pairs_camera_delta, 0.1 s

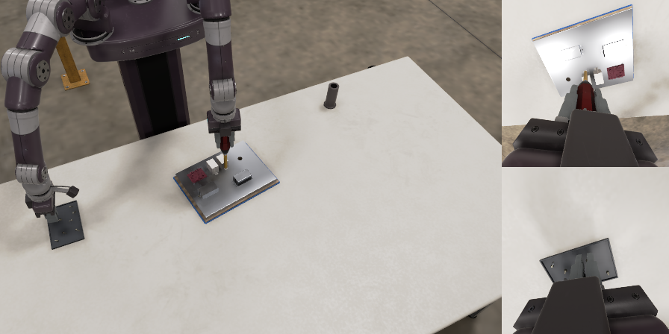R -605 151 1335, -10 62 78, -25 -77 59, 9. L -81 -77 1356, -2 60 80, -99 10 -10, 30. Base. Camera 1193, 2 -61 -79

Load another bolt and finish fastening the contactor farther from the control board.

R: position x=+0 y=+3 z=+3 rotation rx=-0.1 ry=+0.0 rz=+0.0 grip=+1 | L: position x=+0 y=-1 z=+0 rotation rx=+0.1 ry=+0.0 rz=+0.0 grip=-30 | base forward=+0 left=+0 turn_left=+0.0
